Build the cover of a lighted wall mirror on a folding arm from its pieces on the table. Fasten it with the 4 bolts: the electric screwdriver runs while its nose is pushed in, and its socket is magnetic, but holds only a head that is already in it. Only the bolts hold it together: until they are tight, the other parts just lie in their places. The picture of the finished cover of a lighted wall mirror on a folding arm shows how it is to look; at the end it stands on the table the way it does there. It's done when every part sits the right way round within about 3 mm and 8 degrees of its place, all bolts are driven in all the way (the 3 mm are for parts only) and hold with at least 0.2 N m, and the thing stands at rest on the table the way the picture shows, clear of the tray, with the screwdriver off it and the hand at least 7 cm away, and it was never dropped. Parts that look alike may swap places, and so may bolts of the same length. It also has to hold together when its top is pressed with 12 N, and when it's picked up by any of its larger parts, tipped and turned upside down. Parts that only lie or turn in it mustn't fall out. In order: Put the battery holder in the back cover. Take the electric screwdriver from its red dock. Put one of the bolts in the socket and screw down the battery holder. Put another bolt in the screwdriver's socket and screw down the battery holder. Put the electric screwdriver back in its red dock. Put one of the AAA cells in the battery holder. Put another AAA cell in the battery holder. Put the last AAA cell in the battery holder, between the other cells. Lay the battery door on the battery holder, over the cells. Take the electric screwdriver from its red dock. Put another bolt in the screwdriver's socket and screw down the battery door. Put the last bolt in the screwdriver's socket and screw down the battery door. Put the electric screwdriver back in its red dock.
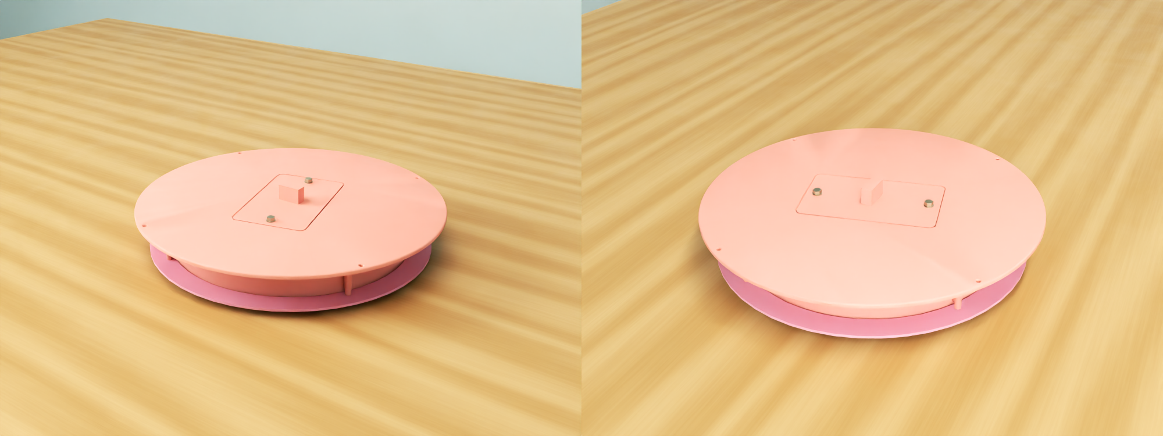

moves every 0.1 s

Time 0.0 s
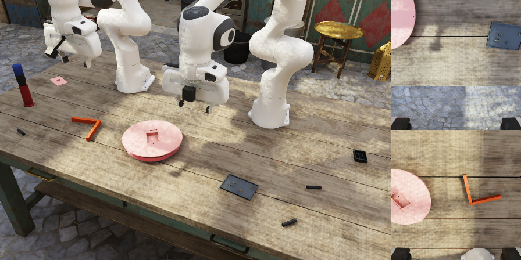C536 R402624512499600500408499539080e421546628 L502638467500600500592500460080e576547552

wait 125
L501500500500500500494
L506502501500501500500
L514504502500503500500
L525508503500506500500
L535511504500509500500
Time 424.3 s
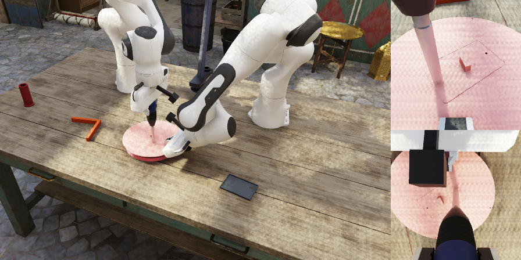C536 R463665504500600500461500408037e420554598 L476700505421550535540500592000e570575502

hold
hold
R500504500
hold
hold
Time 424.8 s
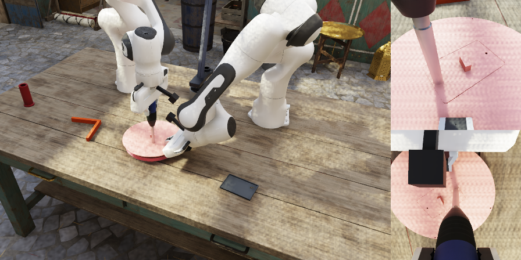C536 R463665504500600500461500408037e420554597 L476700505421550535540500592000e570575502

hold
R500504501
hold
hold
R499504500
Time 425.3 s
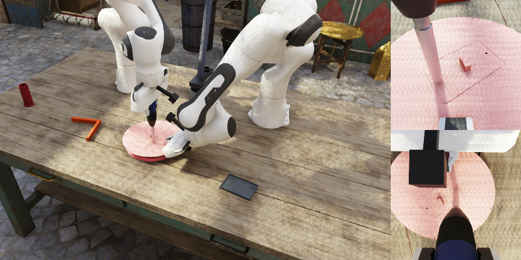C536 R463665505500600500461500408037e420554598 L476700505421550535540500592000e570575502

hold
hold
hold
hold
hold
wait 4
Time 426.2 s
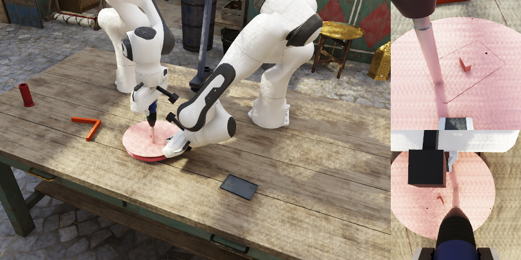C536 R463665504500600500461500408037e420554597 L476700505421550535540500592000e570575502

Re513499503
hold
hold
hold
hold
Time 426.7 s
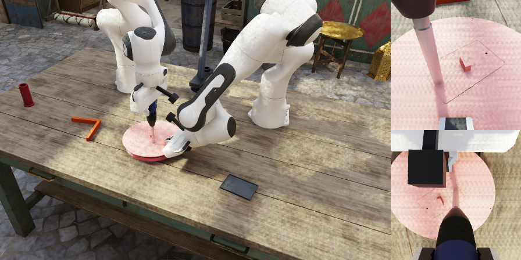C536 R463665504500600500461500408037e423554599 L476700505421550535540500592000e570575502

hold
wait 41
R500501501
R500497501
R500494501
R500492500
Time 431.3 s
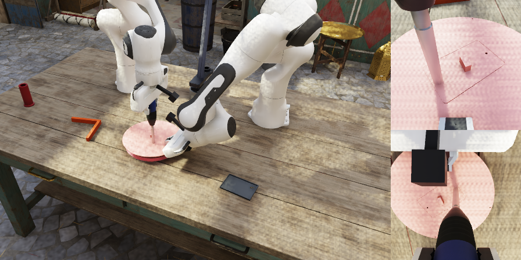C536 R463664505500600499461500408037e423553600 L476700505421550535540500592000e570575502

R500487500
R500484500
R500477500
R499470501
R498465506 L502499500
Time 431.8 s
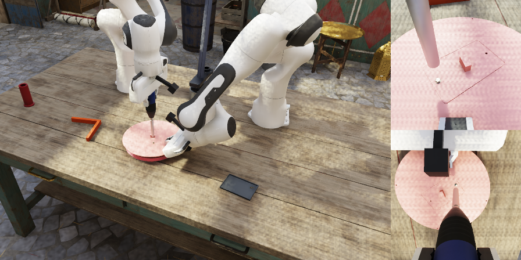C536 R463654505500600499461500408037e425551606 L476700505421550535540500592000e570575502

R495466513 L505494499
R491467520 L512488495
R487470525500500501500 L519485491
R488477522 L525482488
R492486515 L527480487500500499516e516477522
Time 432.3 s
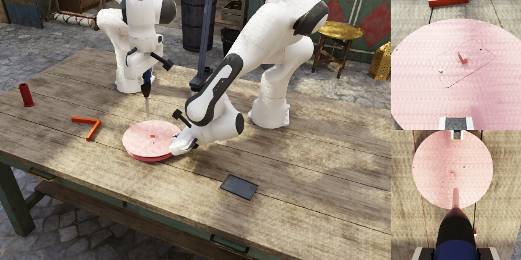C536 R458639514500600499461499408037e429547625 L482695502421550534540500592000e574568508

R496494508 L530482485499499497500
L532486483499498494500
L535494478498497490500
L536502474497495486500
L535505473496494483500
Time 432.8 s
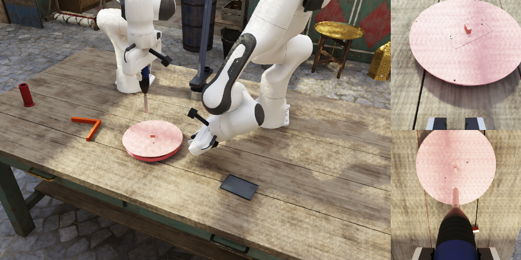C536 R457637517499600500461499408037e429547627 L501689491427563529534497594016e578558521

L534504474496494482500
L533505474496495482500
L532506473496494482500
L531507473495494482500
L532507473495494482500
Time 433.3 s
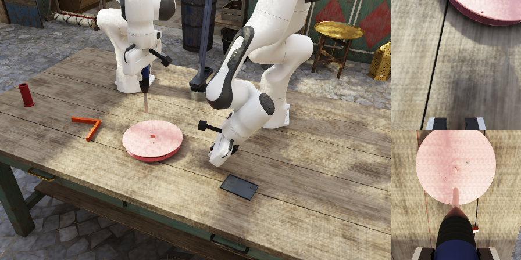C536 R457637517499600499461499408037e429547627 L519691478449584517523494597016e577555526

L533507474495494482500
L534507475495494482500
L534507475495494482500
L534507475495494482500
L533508475496494482500
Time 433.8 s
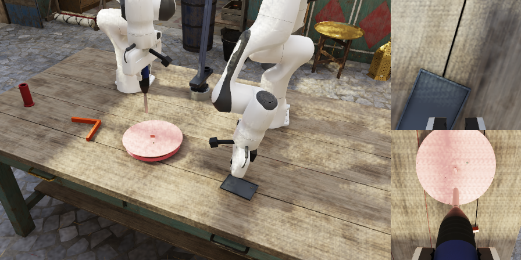C536 R457637517499600499461499408037e429547627 L537695464477597507510496599016e575556525

L532509476496495483500
L528513480496496485500
L522517486496497488500
L513518492498498493500
L506515497499499497500
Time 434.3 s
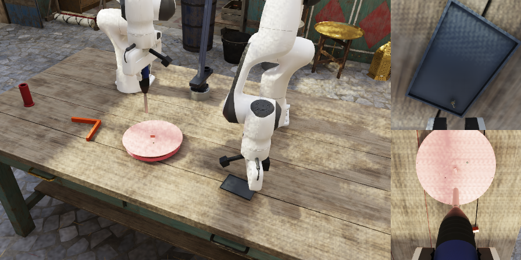C536 R457637517499600499461499408037e429547627 L550702456500600501502499600016e571560519

L501508499
L500503500
hold
hold
hold
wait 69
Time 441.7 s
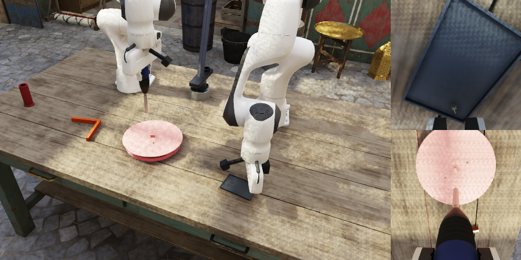C536 R457637517499600500461499408037e429547627 L551704455501600501502499600016e570561517

L499502500
L499507499500501500500
L499511499499502500500
L499512500499502500500
L499510500500502500500
